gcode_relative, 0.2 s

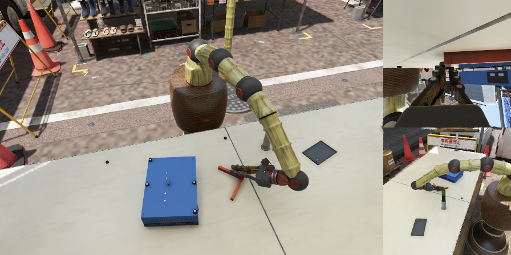R 631 28 36, -63 -66 -41, 72 -69 0, 6. Base. Camera 1221 -277 961, -70 13 -70, 22 98 -4

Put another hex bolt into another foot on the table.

G91 G1 X-0.9 Y0.2 Z9.5 A0.0 B0.0 C0.0 S6.1
